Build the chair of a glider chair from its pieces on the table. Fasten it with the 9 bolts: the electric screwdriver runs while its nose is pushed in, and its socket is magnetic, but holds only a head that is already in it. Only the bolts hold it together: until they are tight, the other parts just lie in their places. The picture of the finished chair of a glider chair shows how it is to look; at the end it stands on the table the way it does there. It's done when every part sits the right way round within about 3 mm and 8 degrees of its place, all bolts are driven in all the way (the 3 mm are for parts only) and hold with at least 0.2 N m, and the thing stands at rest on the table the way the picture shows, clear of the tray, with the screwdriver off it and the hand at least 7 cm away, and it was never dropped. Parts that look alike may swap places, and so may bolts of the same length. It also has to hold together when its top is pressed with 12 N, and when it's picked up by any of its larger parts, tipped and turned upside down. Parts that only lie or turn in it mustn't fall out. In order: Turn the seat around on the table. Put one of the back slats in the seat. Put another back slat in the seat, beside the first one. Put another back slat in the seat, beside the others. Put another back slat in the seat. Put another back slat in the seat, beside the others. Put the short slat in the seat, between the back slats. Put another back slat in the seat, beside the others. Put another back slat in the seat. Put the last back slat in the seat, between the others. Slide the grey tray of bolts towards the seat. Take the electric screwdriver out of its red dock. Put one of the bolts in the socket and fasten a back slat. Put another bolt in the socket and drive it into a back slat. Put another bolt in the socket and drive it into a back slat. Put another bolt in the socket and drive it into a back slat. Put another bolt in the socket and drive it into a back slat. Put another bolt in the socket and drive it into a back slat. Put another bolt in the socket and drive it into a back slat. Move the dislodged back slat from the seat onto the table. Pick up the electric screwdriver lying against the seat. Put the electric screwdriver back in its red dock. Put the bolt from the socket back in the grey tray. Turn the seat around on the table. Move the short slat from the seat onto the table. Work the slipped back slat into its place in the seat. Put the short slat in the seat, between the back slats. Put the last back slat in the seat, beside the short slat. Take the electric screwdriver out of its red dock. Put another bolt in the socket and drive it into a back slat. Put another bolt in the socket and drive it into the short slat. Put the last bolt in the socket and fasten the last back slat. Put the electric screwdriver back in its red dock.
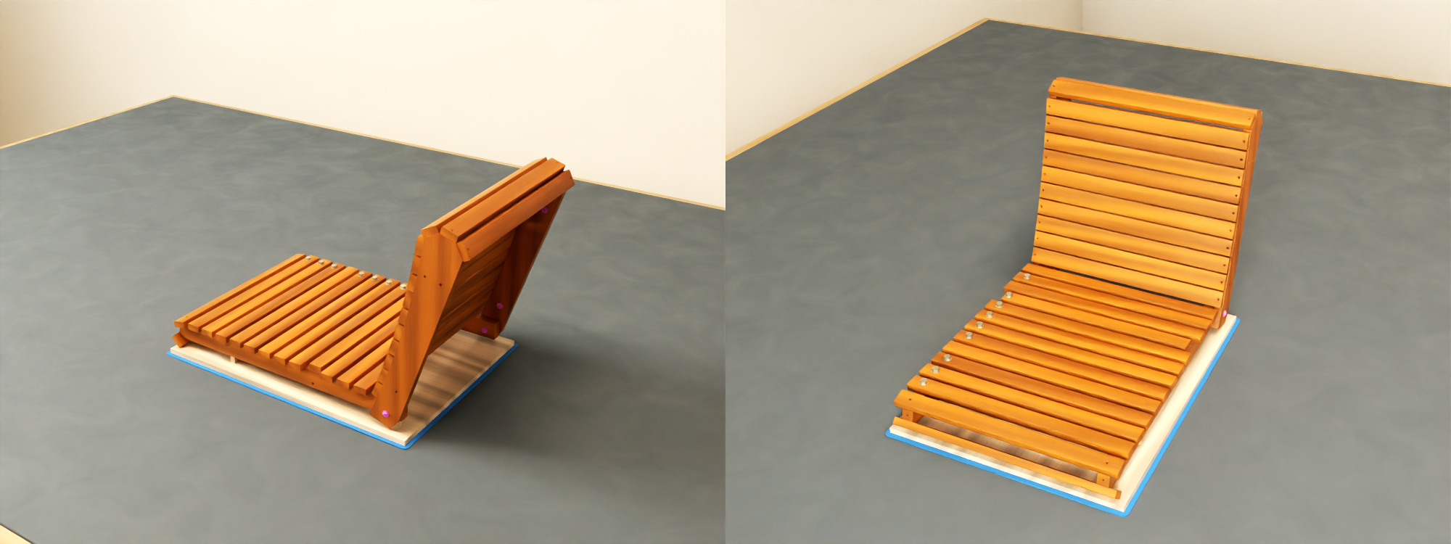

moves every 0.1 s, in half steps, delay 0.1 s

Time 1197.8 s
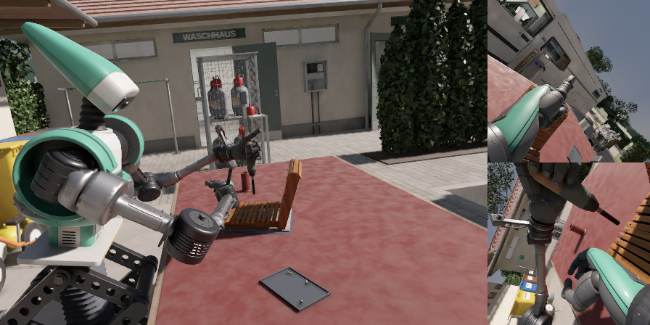C513 R464586549424494565560531573001t517535606i518559608m506543574r490540566l478539559e467578418 L505556537512495401402516487000t566404579i521459574m505459576r489465572l472457575e396592574

R508488448465480510500 L496484517e500488512
R514500431451480513500 L497488527
R519510419441484514500 L496490531
R524520413435490512500 L495490533
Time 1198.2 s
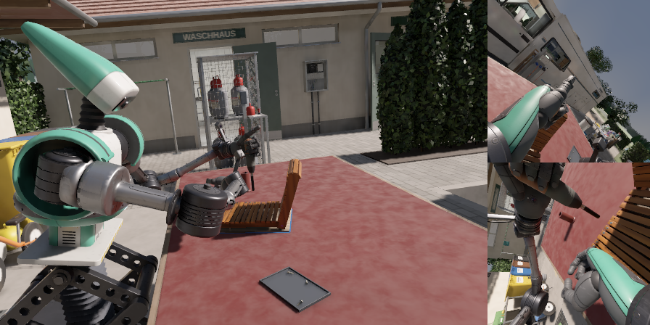C513 R465585538417504556548555569001t517535606i518559608m506543574r490540566l478539559e475562412 L504553540512496401402516487000t566404579i521459574m505459576r489465572l472457575e396591576

R528524410432496508500 L494492534
R536528409432502506500e509400482 L494492534
R540528406433508504500 L495494533
R544528407433514499500 L495494530
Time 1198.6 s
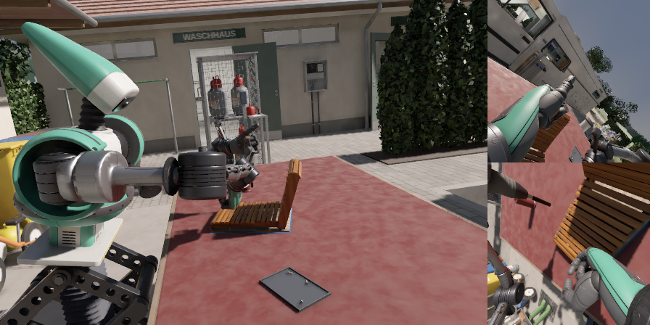C513 R471591520416522550543582537001t517535606i518559608m506543574r490540566l478539559e478542407 L503552547512496401402516487000t566404579i521459574m505459576r489465572l472457575e396590577

R546526408434520495500e492416495 L494492527
R547526406436524492500 L495494523
R549524408439528491500 L496494521
R552524405441532488500e484432506 L497496519
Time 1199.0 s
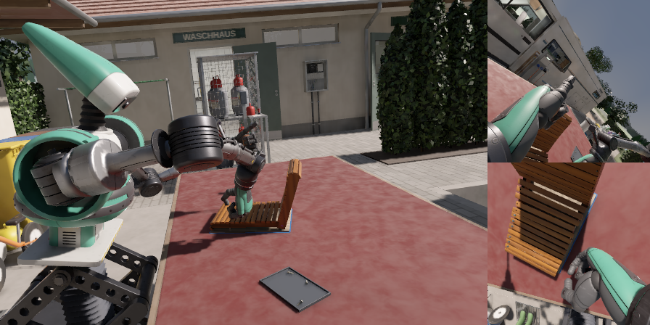C513 R481597501424545547547588492001t517535606i518559608m506543574r490540566l478539559e477526404 L503551553512496401402516487000t566404579i521459574m505459576r489465572l472457575e397589578

R555522405443536484500 L498496518
R555516405445538481500 L497494515e498494506
R554518406447540479500e492478497 L498500511
R554514406449540476500e497500486
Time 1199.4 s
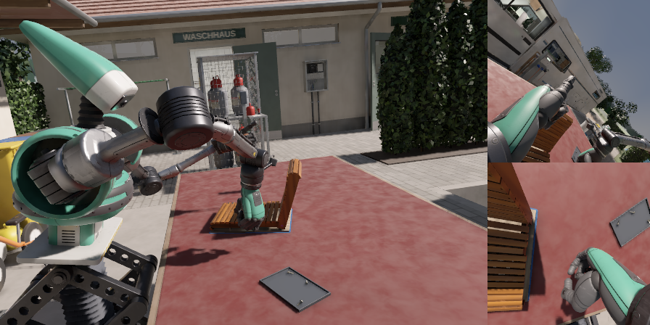C513 R492602482442569543548572449001t517535606i518559608m506543574r490540566l478539559e474514405 L502551556512495401402516487000t566404579i521459574m505459576r489465572l472457575e397587578

R554512406453542474500e499504483 Le498498503
R550512406455542470500e500510481 L498498499
R550504409457542467500e500512481 L497490501501498498500
R544512411460542467500 Le497500498
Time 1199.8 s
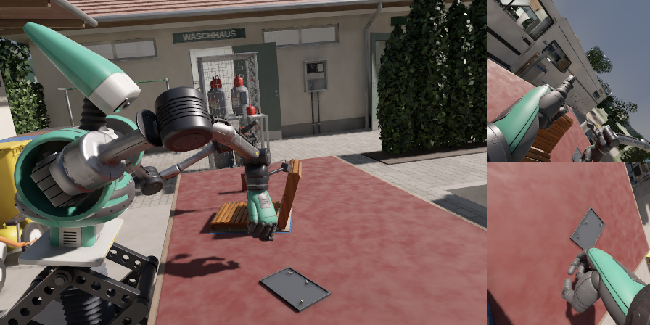C513 R504604463468589532538543418001t517535606i518559608m506543574r490540566l478539559e473514401 L502550557512496401402516487000t565404579i521459574m505459576r489465572l472457575e397587579

R544514419464540467500e504518491
R542508429470536469500e505522489 Le498490499
R531524434474532474500e510544485
R528514449479526474500
